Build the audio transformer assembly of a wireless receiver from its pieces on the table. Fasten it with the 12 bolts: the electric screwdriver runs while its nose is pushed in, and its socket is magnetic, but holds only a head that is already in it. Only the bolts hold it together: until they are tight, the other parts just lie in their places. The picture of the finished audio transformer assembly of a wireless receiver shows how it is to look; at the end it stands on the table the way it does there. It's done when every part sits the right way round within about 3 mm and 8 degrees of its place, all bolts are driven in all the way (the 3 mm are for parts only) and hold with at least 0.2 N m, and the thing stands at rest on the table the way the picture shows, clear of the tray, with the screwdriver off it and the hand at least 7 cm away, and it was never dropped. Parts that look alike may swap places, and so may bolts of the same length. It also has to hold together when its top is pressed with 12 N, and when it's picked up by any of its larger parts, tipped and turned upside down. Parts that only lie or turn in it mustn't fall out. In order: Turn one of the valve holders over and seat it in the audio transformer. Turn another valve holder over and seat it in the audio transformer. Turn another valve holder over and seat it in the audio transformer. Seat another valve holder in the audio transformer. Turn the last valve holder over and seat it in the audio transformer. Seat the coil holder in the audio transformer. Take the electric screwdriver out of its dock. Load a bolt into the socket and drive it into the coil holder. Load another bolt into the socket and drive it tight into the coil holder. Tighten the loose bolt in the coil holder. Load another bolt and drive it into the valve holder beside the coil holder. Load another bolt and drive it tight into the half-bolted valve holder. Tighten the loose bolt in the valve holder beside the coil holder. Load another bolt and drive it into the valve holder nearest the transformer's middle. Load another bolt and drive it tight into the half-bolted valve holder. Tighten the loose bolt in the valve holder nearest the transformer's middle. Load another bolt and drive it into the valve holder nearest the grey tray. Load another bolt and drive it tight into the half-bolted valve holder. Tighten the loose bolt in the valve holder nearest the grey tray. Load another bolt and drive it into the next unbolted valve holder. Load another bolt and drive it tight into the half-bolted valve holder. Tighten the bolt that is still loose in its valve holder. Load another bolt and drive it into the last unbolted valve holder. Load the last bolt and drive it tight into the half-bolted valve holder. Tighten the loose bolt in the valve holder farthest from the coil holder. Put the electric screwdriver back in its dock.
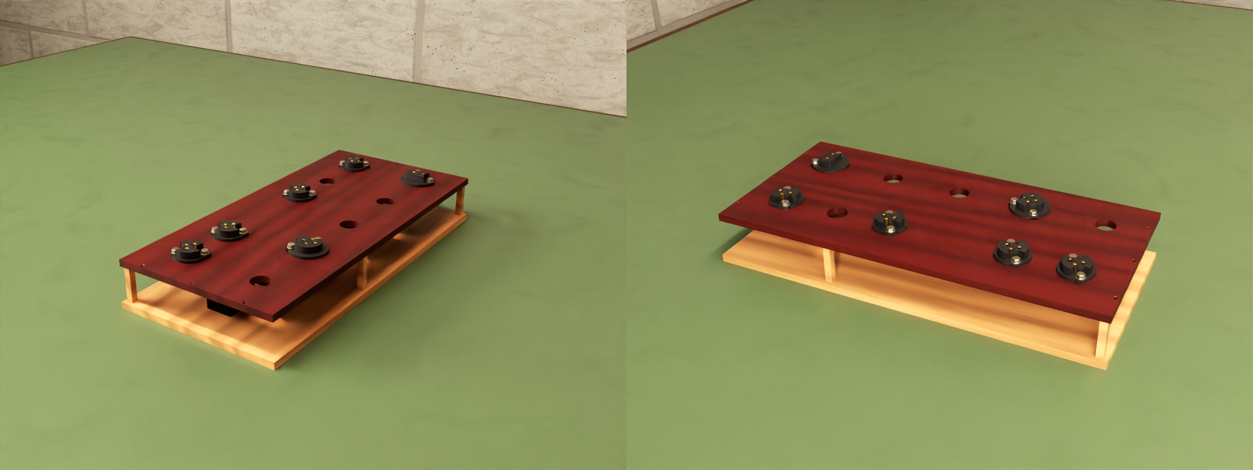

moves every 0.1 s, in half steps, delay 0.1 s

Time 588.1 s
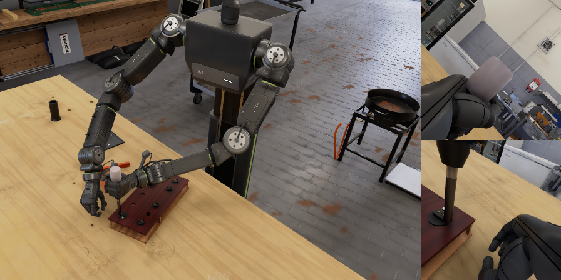C535 R424752492536593490473500404002t514529590i515551592m505536562r491534555l482533550e426677584 L427710486400493501500511599000t529447586i517470559m504471559r492475556l482475554e536688523

L505494497502492504500
L505492497501490502500
L504492500r500490488
L503490501
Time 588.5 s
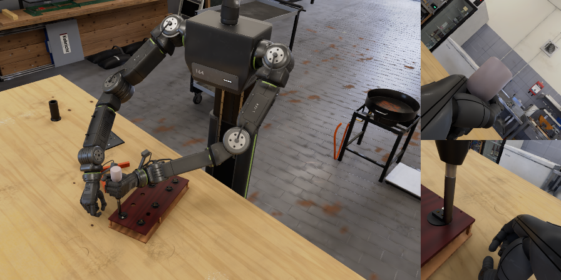C535 R423752492536593490473500404002t514529590i515551592m505536562r491534555l482533550e425677584 L427709485400493497496510599000t529447586i516470559m504471559r492475556l482476554e536688524

L503490501500498500500l500491484
hold
hold
hold
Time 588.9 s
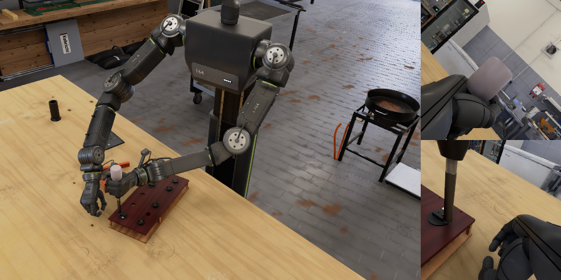C535 R423752492536593490473500404002t514529590i515551592m505536562r491534555l482533550e425677584 L427708485400492496495510599000t529447586i516470559m504471559r493475556l482476554e536689524

hold
Lr499491488
hold
Ll500491484
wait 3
Lm501491490r498491488
L504496503
L505490502
L507488501
L512488494500504500500m500492490
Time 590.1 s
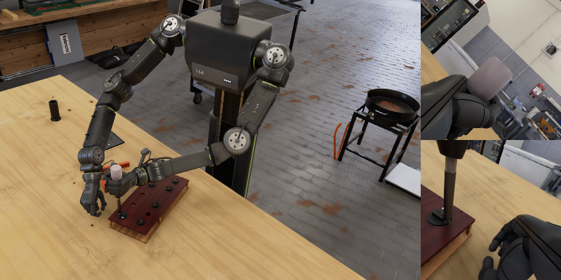C535 R423752492536593490473500404002t514529590i515551592m505536562r491534555l482533550e425677584 L427708485400492496495510599000t529447586i516470559m505471559r492475555l482476554e536689524

L517492485500506500500
L519496479500508500500r499490488
L519500479500508500500m499492490
L515502486
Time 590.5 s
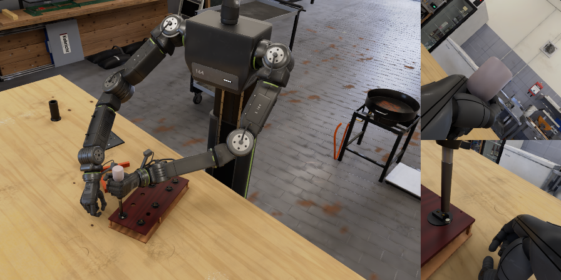C535 R424752492536593490473500404002t514529590i515551592m505536562r491534555l482533550e425677584 L429707483400492499498510600000t529447586i516470559m505471559r492475555l482476554e539689522

L508502494498504501500
L504502498
L501502502r500490488
L501504502
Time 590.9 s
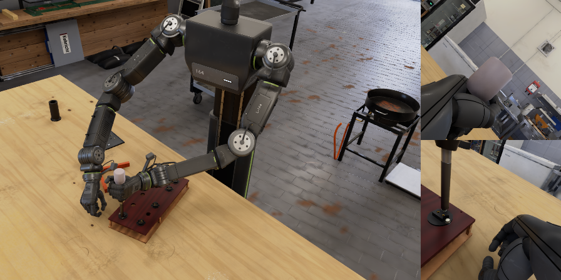C535 R424752492536593490473500404002t514529590i515551592m505536562r491534555l482533550e425677584 L430708481400491501500510599000t529447586i516470559m504471559r492475555l482476554e540688520

L500506500501500497500
hold
L503504501
hold
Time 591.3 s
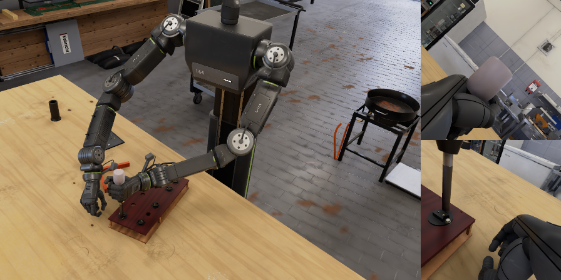C535 R424752492536593490473500404002t514529590i515551592m505536562r491534555l482533550e425677584 L430709481400492502501510599000t529447586i516470559m504471559r493475556l482476554e539687520

hold
L505502502r499491488
Li502491488
L505504502m500492489
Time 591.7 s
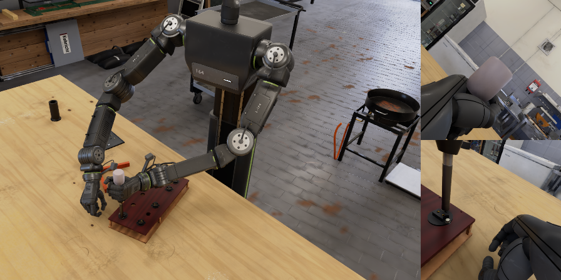C535 R424752492536593490473500404002t514529590i515551592m505536562r491534555l482533550e426677584 L430709481400492502501510599000t529447586i516470559m504471559r493475556l482476554e539687520

L504504503
hold
Lr498491488
Li501491488
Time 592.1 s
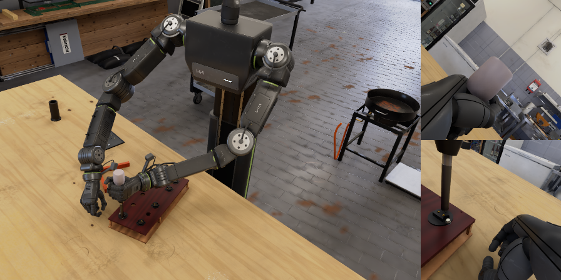C535 R424752492536593490473500404002t514529590i515551592m505536562r491534555l482533550e426677584 L430709481400493502501511599000t530447586i517470559m505471559r493475556l482476554e539687520

L503502501
L504502503t499498499
hold
hold
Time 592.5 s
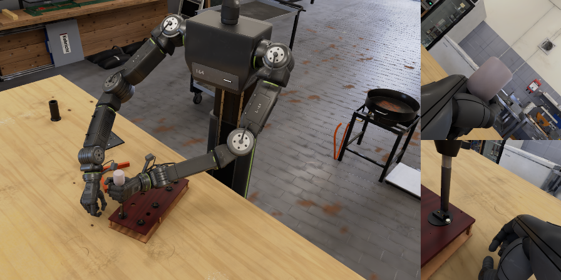C535 R424752492536593490473500404002t514529590i515551592m505536562r491534555l482533550e426677584 L430709481400493502501511599000t530447586i517470559m505471559r492475555l482476554e539687520

hold
Lr499490488
hold
hold
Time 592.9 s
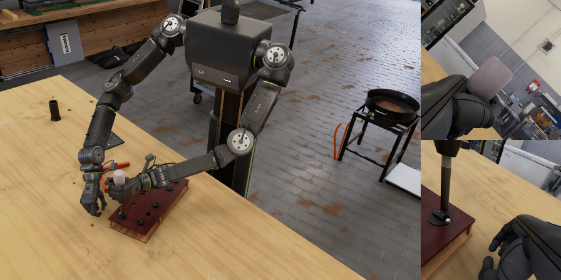C535 R424752492536593490473500404002t514529590i515551592m505536562r491534555l482533550e426677584 L430709481400493502501511599000t530447586i517470559m505471559r492475555l482476554e539687520

hold
hold
hold
hold
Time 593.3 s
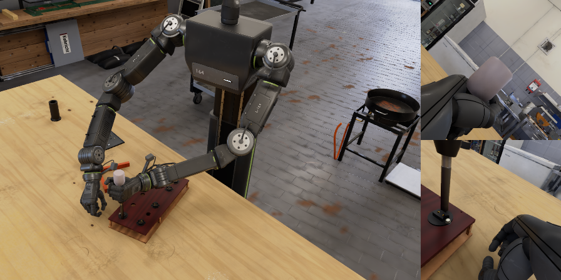C535 R424752492536593490473500404002t514529590i515551592m505536562r491534555l482533550e426677584 L430709481400493502501511599000t530447586i517470559m505471559r492475555l482476554e539687520

Lr500490488
hold
hold
hold
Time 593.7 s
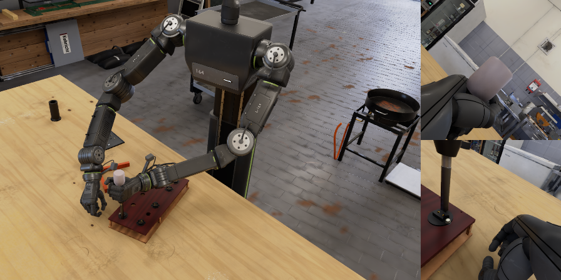C535 R424752492536593490473500404002t514529590i515551592m505536562r491534555l482533550e426677584 L430709481400493502501511599000t530447586i517470559m505471559r493475556l482476554e539687520

Lm500491490
L503502501
L501504502
L501506502r498491488
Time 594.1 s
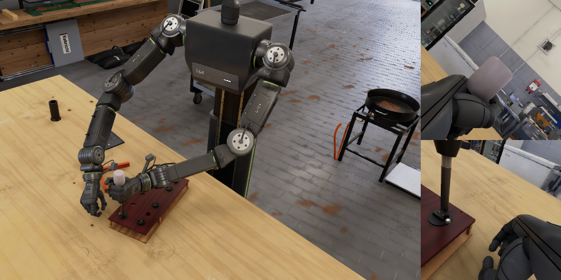C535 R424752492536593490473500404002t514529590i515551592m505536562r491534555l482533550e425677584 L430709481400493502501511599000t530447586i517470559m505471559r493475556l482476554e539687520

L502508504
L502508504i501491488
L502508504
hold
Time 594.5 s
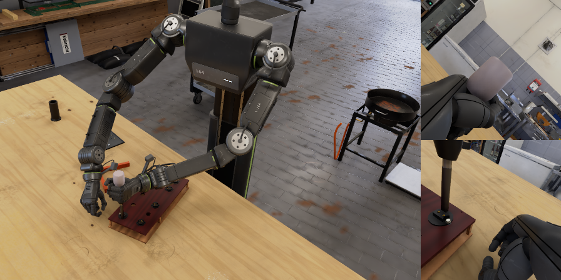C535 R424752492536593490473500404002t514529590i515551592m505536562r491534555l482533550e426677584 L430710481400493502501511599000t530447586i517470559m505471559r492475556l482476554e538687520

hold
hold
hold
Ll499492484
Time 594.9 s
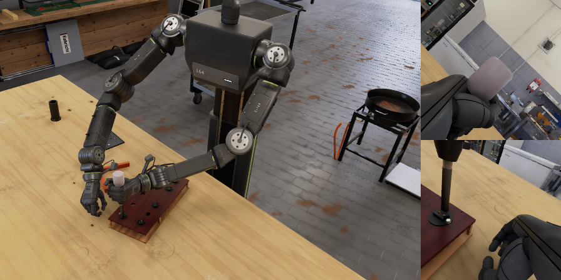C535 R424752492536593490473500404002t514529590i515551592m505536562r491534555l482533550e426677584 L430711481400494502501511599000t530447586i517470559m505471559r492475556l482476554e538687520

Lr499490488
hold
hold
hold
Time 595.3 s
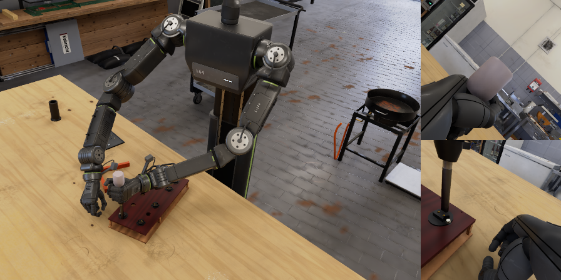C535 R424752492536593490473500404002t514529590i515551592m505536562r491534555l482533550e426677584 L430711481400494502501511599000t530447586i517470559m505471559r492475556l482476554e538687520

hold
Lm499492489
Ll500491483
hold
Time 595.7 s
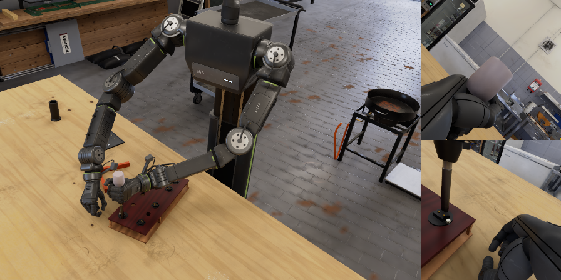C535 R424752492536593490473500404002t514529590i515551592m505536562r491534555l482533550e426677584 L430711481400494501500511599000t530447586i517470559m504471559r492474556l482476554e538687520

hold
Lm500492489
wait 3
L504502503
L505498502i501491487
L505496502r500490488
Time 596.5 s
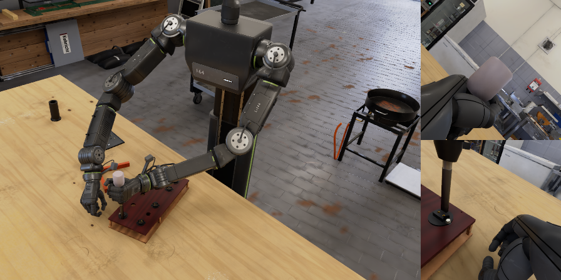C535 R424752492536593490473500404002t514529590i515551592m505536562r491534555l482533550e426677584 L430711481400494502501511599000t530447586i517470559m505471559r492475556l482476554e538687520

L507492501
L507492501500498504500
L506492499500494504500
L505494497501490502500r499491488
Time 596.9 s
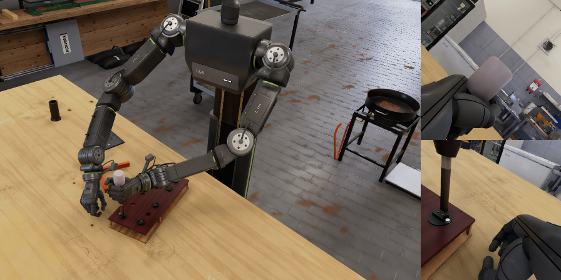C535 R424752492536593490473500404002t514529590i515551592m505536562r491534555l482533550e426677584 L430710481400493501501511599000t530447586i517470559m505471559r493474556l482476554e539687520

L504492498
L503490501500494500500l500491484
L501488502
hold
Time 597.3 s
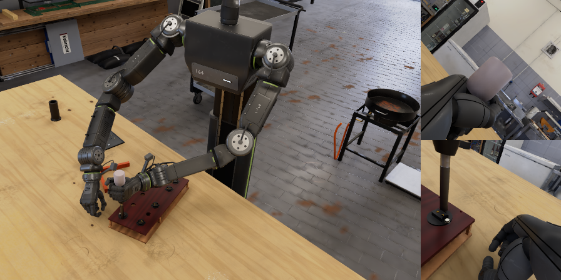C535 R423752492536593490473500404002t514529590i515551592m505536562r491534555l482533550e425677584 L430709480400492497496510599000t530447586i516470559m505471559r493475556l482476554e539688521

L504494503r499491488
L503496501500500500500
hold
hold
hold
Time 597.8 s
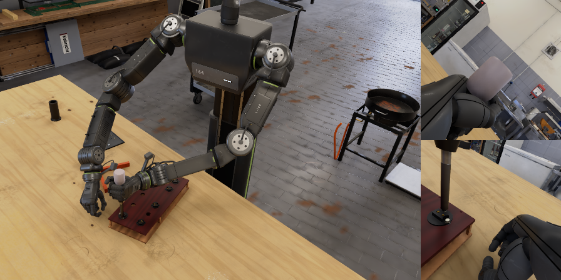C535 R423752492536593490473500404002t514529590i515551592m505536562r491534555l482533550e425677584 L430708481400492496495510599000t530447586i516470559m505471559r493475556l482476554e539688521

Lr498491488
hold
hold
hold
hold
hold
Lr499490488
hold
hold
Lm500491490
Lr499490488
hold
hold
hold
hold
Lr500490488
Li501491488
hold
hold
hold
hold
Lr499491488
hold
hold
hold
Lr498491488
hold
Lm500492489
hold
hold
hold
Lr499490488
hold
Lt499497499
Lt499497498
hold
hold
Li502491488
Lr500490488
Lt499498499l501491485
hold
Lt499499500
Lm499492490
hold
Li501491488r499491488l500491485
hold
hold
Lr498491488
Ll499492485
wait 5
Lm500492490r499490488
hold
hold
R504496503500502500500 Ll500491484
R507494510498502496500 L503492501r500490488
R512492519496504493500 L505484502
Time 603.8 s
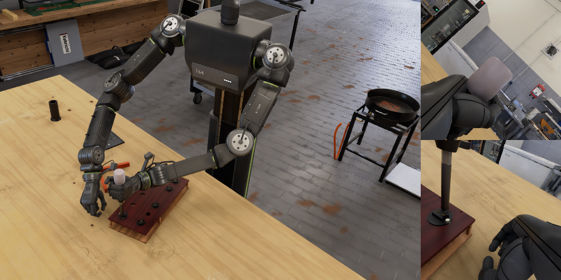C535 R424752492536593490473500404002t514529590i515551592m505536562r491534555l482533550e425677584 L430708481400492496495510599000t530447587i517470559m504471559r492475556l482476554e539688521

R516488535494506485500 L505474502
R520486548491510478500e475504560 L507468505503498501500m500492489
R523484562491510473500 L515470503509496504500
R526482568489512470500 L525478505515494508500i501491488
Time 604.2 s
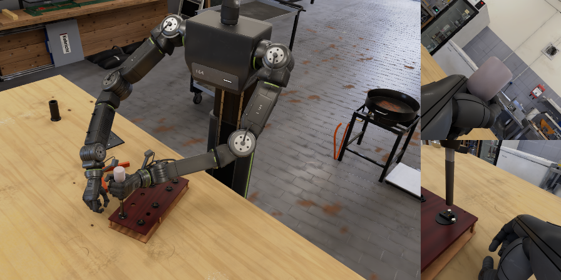C535 R426751496542589486470499405002t514529590i515551592m505536562r491534555l482533550e422678591 L431705481400492496495510599000t530447587i517470559m504471559r493475556l482476554e541689521

R525482570489512470500 L536488504524492512500
R523484571489514470500 L546498506531488518500r499491488
R513484574491518473500 L554504504535486520500
R505486576492522475500 L556504505538486521500
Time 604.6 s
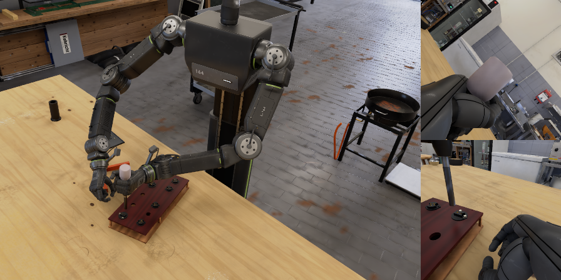C535 R430748507555580477463499407002t514529590i515551592m505536562r491534555l482533550e419679605 L436703481401486490490497599000t530447587i517470559m505471559r493475556l482476554e546693523

R495484579494526479500 L559506506540486520500
R492486581494530480500 L559506506540486520500r498490488e540518522
R487486581495530482500 L560508507540486520500
R487488581496532484500 L560510507540484520500
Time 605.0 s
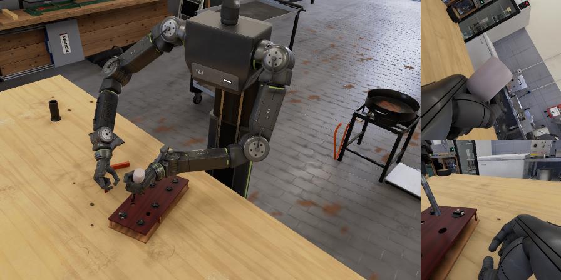C535 R430746518561572467451501413002t514529590i515551592m505536562r491534555l482533550e418678620 L444704481404479480485476596000t530447587i517470559m505471559r493475556l482476554e554697528

R486488582497532486500 L565512509538484521500
R484490582498532487500 L572514508538482521500
R481494586503532492500 L586518505535478520500
R479500587504532495500 L599522505532476519500
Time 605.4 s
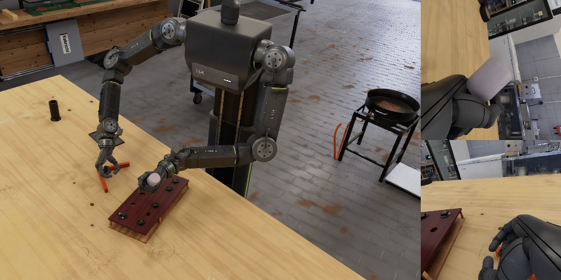C535 R426744533559565453435505425002t514529590i515551592m505536562r491534555l482533550e417673633 L456706482410474464481450584000t530447587i517470559m505471559r492475556l482476554e562700533

R475508592508534498500 L611528501530472518500
R474516594509534500500 L617530501530470518500r499490488
R474518594511534499500 L623530500529470517500
R473516592511534499500 L629530501529470517500
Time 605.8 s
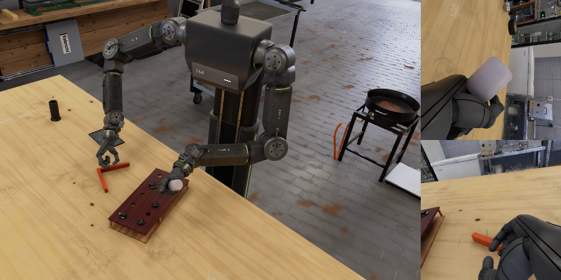C535 R422745548550566444421509439002t514529590i515551592m505536562r491534555l482533550e414664641 L474711482420473446476433570000t530447587i517470559m505471559r492475556l482476554e573702540

R472514591512534501500 L631530500527468518500
R470512590513532503500 L631532500527468518500
R475512592513532504500 L628532504523470515500
R480510591513530504500 L625532508522470511500
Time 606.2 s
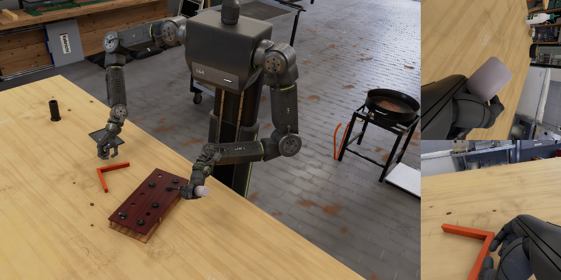C535 R416748563539570440411512457002t514529590i515551592m505536562r491534555l482533550e414658647 L496716482433476429472420553000t530447587i517470559m505471559r492475556l482476554e587702547

R485506593517530507500 L626530514516472510500
R483504594518528509500 L629530519512472505500m500491490
R485502593521528510500 L627528525509474504500r500490488
R485500593522526511500 L624528526506474504500
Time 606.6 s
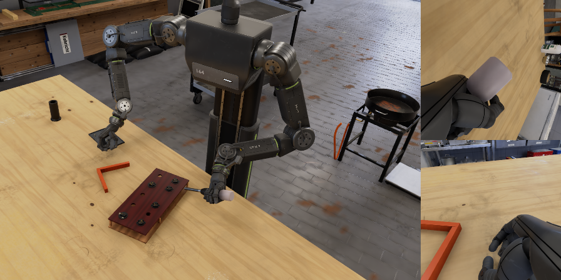C535 R412750579526576441404512474002t514529590i515551592m505536562r491534555l482533550e413652650 L517722483447481418470413540000t530447587i517470559m505471559r492475555l482476554e600698553

R485500593523526510500 L626526525506474504500
R485500593522526511500 L628528522505474502500l500491484
R483502594522526511500 L628526522505474502500
R483500594521526510500 L625526524507476501500
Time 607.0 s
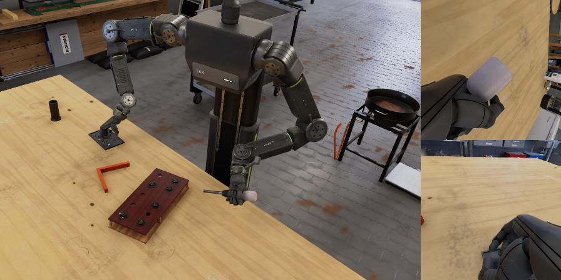C535 R409750595512585448401508491002t514529590i515551592m505536562r491534555l482533550e412647652 L539727487460483410467411532000t530447587i517470559m505471559r493475556l482476554e611692560

R484500591521526510500 L618526525508476503500r499491488
R486500586521524510500 L608524523508478503500
R488500569517520507500 L590522517505480502500
R489500548512514505500 L569516512503484501500r498491488
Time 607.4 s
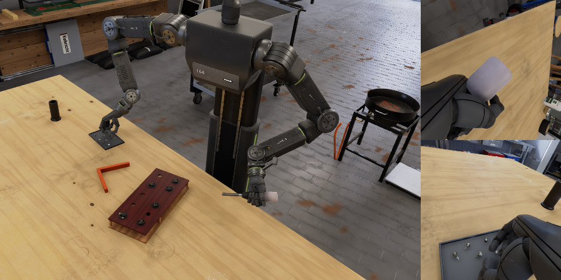C535 R405750611500591458400503506002t514529590i515551592m505536562r491534555l482533550e412644653 L559731491472486405464410523000t530447587i517470559m505471559r493475555l482476554e621684564

R493500526508508503500 L542510508
hold
hold
L502500499
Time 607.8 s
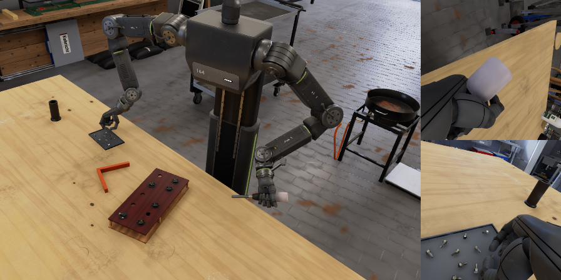C535 R404751618496593463401500513002t514529590i515551592m505536562r491534555l482533550e412643653 L568733493478487403463409520000t530447587i517470559m505471559r492475555l482476554e624681566

hold
L500500500503500501500
hold
hold
hold
